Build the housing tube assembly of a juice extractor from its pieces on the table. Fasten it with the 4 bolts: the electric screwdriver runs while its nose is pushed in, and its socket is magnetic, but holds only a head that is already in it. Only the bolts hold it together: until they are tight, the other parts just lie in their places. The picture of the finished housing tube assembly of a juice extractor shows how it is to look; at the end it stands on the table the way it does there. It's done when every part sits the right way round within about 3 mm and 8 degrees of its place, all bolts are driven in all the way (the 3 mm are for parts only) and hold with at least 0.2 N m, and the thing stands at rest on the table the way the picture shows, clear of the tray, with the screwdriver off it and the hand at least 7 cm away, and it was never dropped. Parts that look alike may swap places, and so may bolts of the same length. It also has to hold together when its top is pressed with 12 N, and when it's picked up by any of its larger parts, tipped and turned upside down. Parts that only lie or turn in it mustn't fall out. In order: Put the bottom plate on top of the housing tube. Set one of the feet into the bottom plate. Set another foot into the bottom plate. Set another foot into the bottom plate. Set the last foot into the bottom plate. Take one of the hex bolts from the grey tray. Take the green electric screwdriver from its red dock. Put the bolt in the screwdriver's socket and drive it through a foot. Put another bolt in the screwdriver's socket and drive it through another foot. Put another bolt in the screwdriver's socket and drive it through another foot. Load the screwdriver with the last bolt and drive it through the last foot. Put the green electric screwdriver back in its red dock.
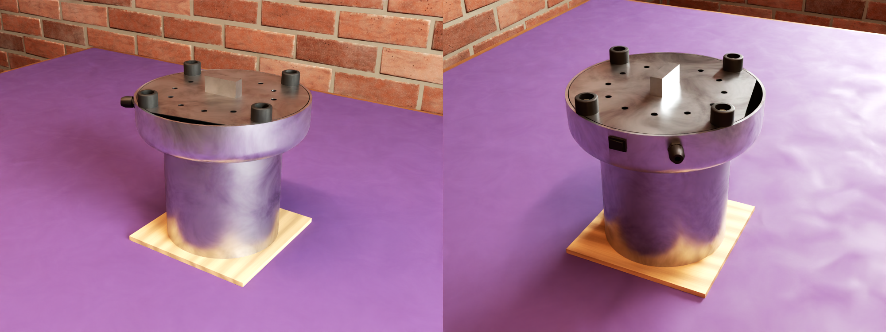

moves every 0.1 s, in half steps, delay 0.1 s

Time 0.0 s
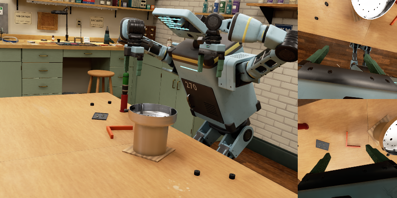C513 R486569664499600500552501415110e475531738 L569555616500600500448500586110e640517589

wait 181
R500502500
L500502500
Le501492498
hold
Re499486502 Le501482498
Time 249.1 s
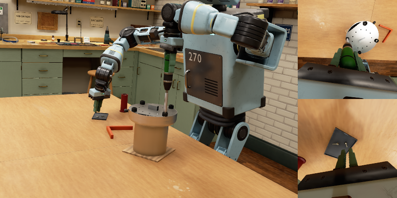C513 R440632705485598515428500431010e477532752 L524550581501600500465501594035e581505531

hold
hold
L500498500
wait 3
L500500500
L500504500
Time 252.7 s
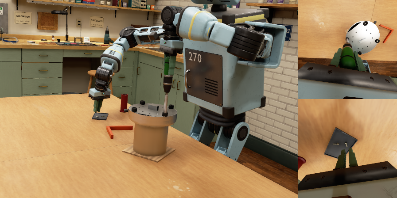C513 R441632706485598515428500431010e477532752 L524552581501600500465501594035e579514531

hold
hold
hold
L500510500
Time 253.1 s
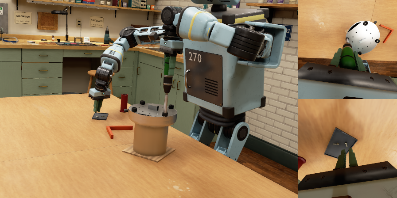C513 R441632706485598515428500431010e477532752 L524553581501600500465501594035e579514531

hold
hold
hold
R498506500
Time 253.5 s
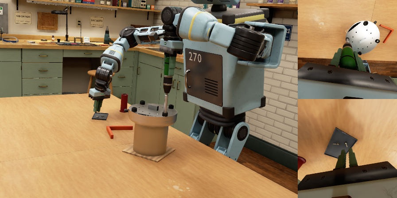C513 R441632706485598515428500431010e477532752 L524553581501600500465501594035e579514530

R498516500 L500510500
R500524500
R500528500
R500526500
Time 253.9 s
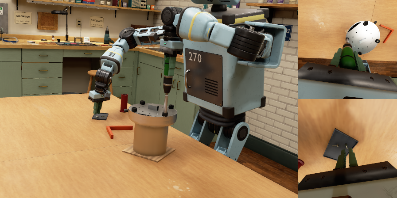C513 R440636706485598515428500431010e477533751 L524553581501600500465501594035e579515530

R500518500
R500510500 L500510500
hold
hold
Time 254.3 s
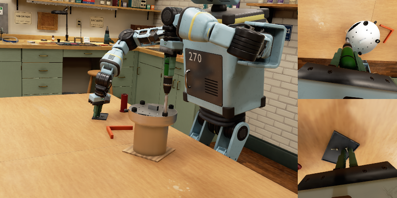C513 R441639706485598515428500431010e476535749 L524553581501600500465501594035e579515530

R500500498500500500497
hold
L500510500
hold
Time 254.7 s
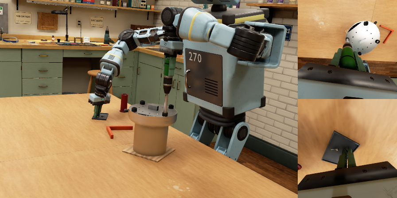C513 R441639706485598515428500431005e476535749 L524553581501600500464501593035e579515530

hold
R500500500497500497500
R500500498494500493500
R501500498492500492500
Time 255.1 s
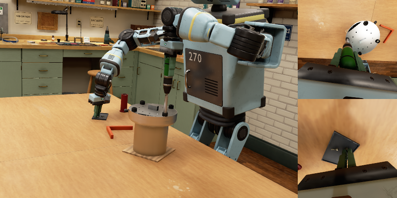C513 R441639706487598514428500431005e476535749 L524553581501600500465501594035e579515530

R501502498487502489500
R503502497484502485500
R503502497484502483500
R501502496487500489500
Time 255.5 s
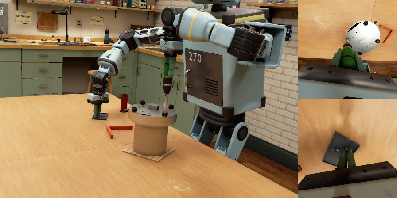C513 R441640705496600504427500432005e477535751 L524553581501600500465501594035e579515530

R500502500495500495500
R500500500
hold
hold
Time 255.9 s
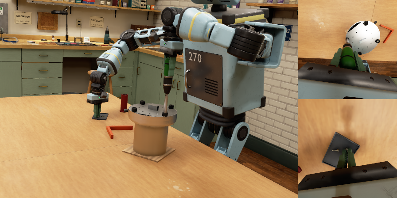C513 R442640705500600500427500432005e478536752 L524553581501600500465501594035e579515530

hold
hold
R498502500
R498504500
hold
R500500500
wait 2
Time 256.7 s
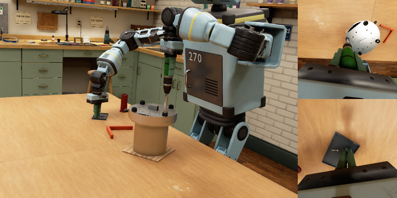C513 R441640705500600500427500432005e478536752 L524553581501600500465501594035e579515530

hold
hold
hold
R500500498500500500495
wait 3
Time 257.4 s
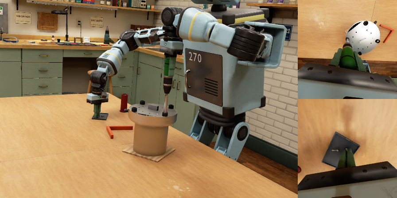C513 R441640705500600500427500432003e478536752 L524553581501600500465501594035e579515530

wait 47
R500496500 L500506500
R500488500 L500498500e502490500
R501476496498502499500 L500484500e504474501
R505458486495502497500 L500468500
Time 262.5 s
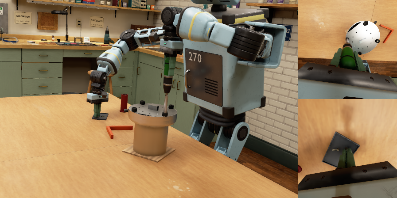C513 R441639705500600500427500432003e478535752 L524553581501600500465501594035e579514530

R513444470488504495500 L493454506502498501500e497468505
R525440451482506492500 L482456519507496504500
R535440434477506489500 L465468535515494509500
R536442421474508486500 L446480550522494513500
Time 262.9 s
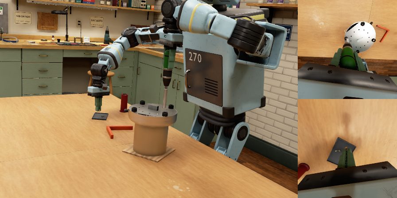C513 R444628699503600492425497434003e480531756 L522545582500600502464498593035e578508531

R539446414471508482500 L433494562528490514500
R540448412469508481500 L424504570533488517500e464522519
R543450413469508481500 L425508574533488517500
R545452413468508479500 L429510571533488517500
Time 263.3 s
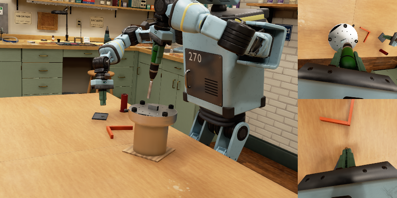C513 R453615681514595471420493440003e480530757 L509543595489597521459476588035e571511535

R542452411470506478500e490502484 L435508563530488513500
R544452409472504478500 L444506551523490511500
R542454410474504478500 L460504537516494506500
R544456411474502478500 L473500525509496504500
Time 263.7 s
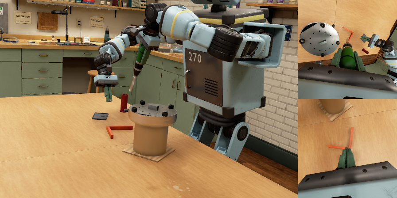C513 R462605662526583451417494445003e478530754 L495545609477589539455455577035e564517540

R545458415479502480500 L485498516505498503500
R542462420481502482500
R538470429486500485500e487508464
R530478445489500488500 L500500498
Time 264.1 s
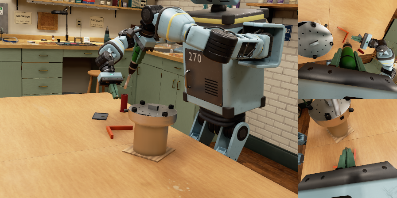C513 R472596643537569438415498447003e475534747 L491545613475587543455450574035e561519542

R522482462492500494500
R515486478
R509482487
R506482492
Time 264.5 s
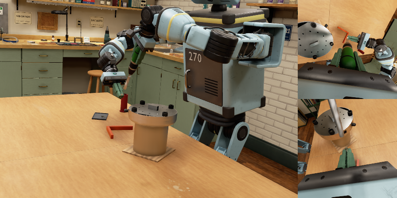C513 R477591634541563434415500447003e473535742 L491546612475587543455450574035e562519542

R506486492
R504488493
R501490496 L500498500
hold
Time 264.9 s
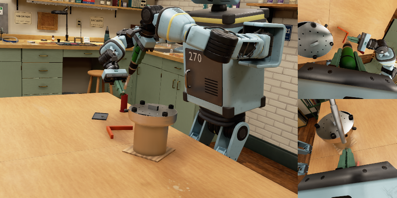C513 R478588632541563434415500447003e473533741 L491546612475587543455450574035e562519542

hold
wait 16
R502500500500500500504
R502498500
R503496497
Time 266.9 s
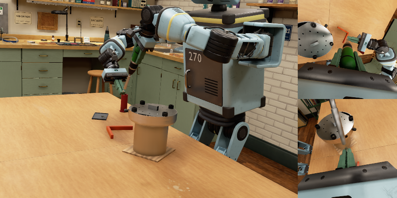C513 R478587632541563434415500447003e473533741 L491546612475587543455450574035e562519542

R505492497
R505492495
R503492497
R501492498
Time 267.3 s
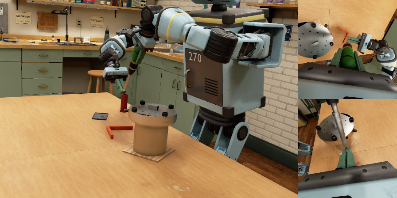C513 R479586631541563434415500447003e473532741 L491546612475587543455450574035e562519542

R501492498
R501494498
R503494495
R503492495
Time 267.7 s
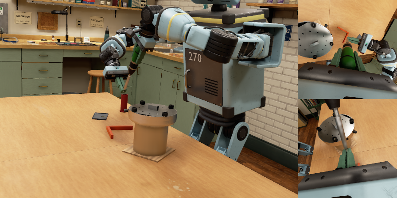C513 R479584631541563434415500447003e472532741 L491546612475587543455450574035e562519542

R503490495
R503490495
R504488493
R504488493
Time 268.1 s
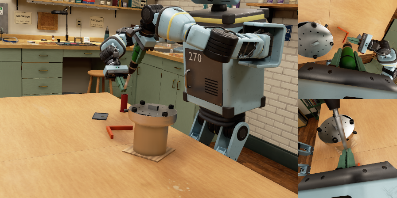C513 R480583630541564435415500447003e472531740 L491545612475587542455451574035e562518542

hold
R505492495
R501496498
R500500500
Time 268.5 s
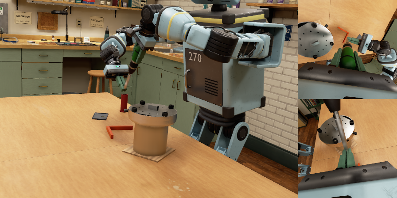C513 R480583630541564435415500447002e472531740 L491545612475587542455451574035e562518542

R500502502
R500502502
R500502502
hold
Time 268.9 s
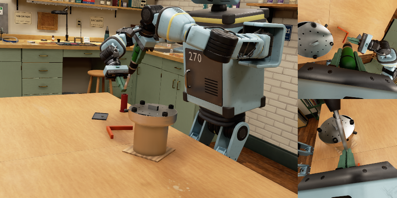C513 R480583630541563434415500447002e472531740 L491545612475587543455450574035e562519542

R500500500
hold
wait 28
R500502500500500500515
R500502500500500500509
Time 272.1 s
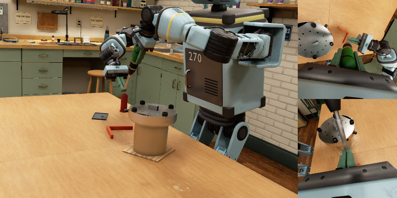C513 R480583630541563434415500447002e472532740 L491546612475587543455450574035e562519542

R500500500
R497494505
R495488512
R486482526504502499500
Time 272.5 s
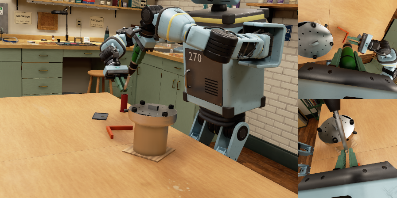C513 R479583631541563434415500447011e472531741 L491546612475587543455450574035e562519542

R477476543507506496500
R472486562517512492500e512472540 L501492498
R467506582526518489503 L504484493502498500500
R464524595536526487500 L506478484502482489500
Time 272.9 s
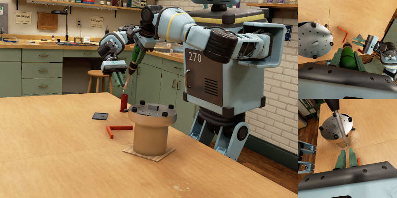C513 R475580639540566437413506451011e474527747 L491545612475587543455450574035e562519542

R465536599543532483496 L507476478498462476500
R465546599548536484500 L504478472497448470500
R465552599550540486500 L503482470496442468500
R466554597552544487500e510486516 L503484470496438468500e497456511
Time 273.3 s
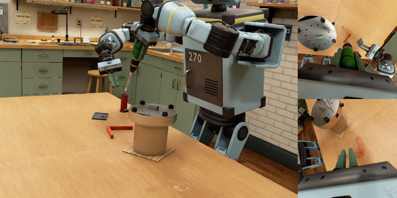C513 R467587660534580451406527478010e479524756 L492541608478591536432460561035e561513542

R470558596555546489500 L504484472495438470500
R472560595553548491500 L504484472493436473500
R476566594554550493500 L501490471492436475500
R475568591553550497500 L499488471490436478500
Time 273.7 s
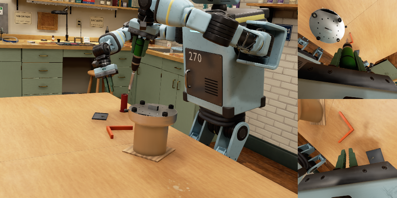C513 R460599681529592474409535523010e480522759 L493538601486596523404481522035e560505544

R474570587552548502500 L501488471489434480500
R477576582548544503500e487510479 L503490468489434482500
R479580575544542504500 L501492469488434484500
R483576558536534506500 L501496471489440488500
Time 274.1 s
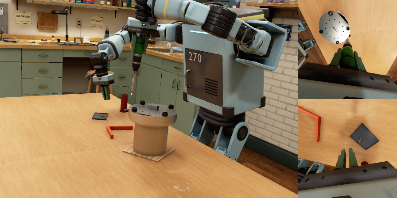C513 R454615700524597501425518564010e479525757 L493536595493599510403496475035e559499547

R491570537526526506500 L500498473490448492500
R496554517515514504500 L501508479492462494500
R499536506507506502500 L502514489495474495500
R500518500 L501518496495486497500
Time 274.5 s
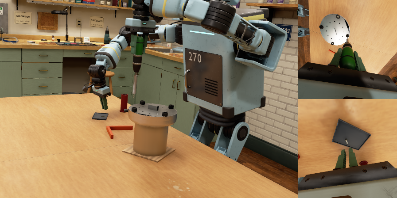C513 R452630709523596516440501580010e476530750 L493537589499600501420500440035e558496549

L500518500
L500518502500500500500
L500518500
R500500500 L500516500
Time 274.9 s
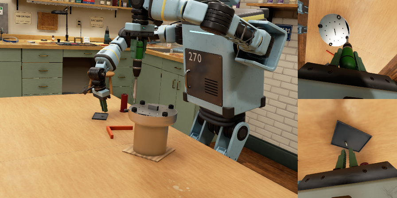C513 R452632709522596516440500580010e476531749 L493541589500600499424499435035e558497549

L500512500
Le502496500
L500500500
hold
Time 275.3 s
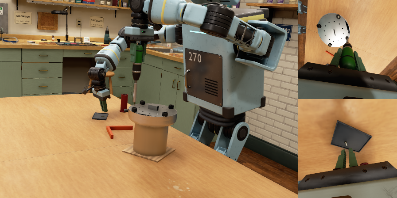C513 R452632709522596516440500580010e476531749 L493544589500600499424500435035e558499548

hold
hold
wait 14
L504500501
L505504503
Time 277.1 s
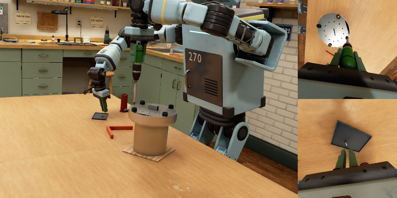C513 R452632709522596516440500580010e476531749 L493544589500600499424499435035e558498549

L504508501
L502508500
L500506500
L500506500
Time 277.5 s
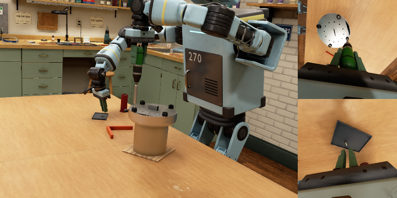C513 R452632709522596516440500580010e476531749 L494546589500600499424499435035e558499548

L500506502
L500506500
L500504500
L500504500
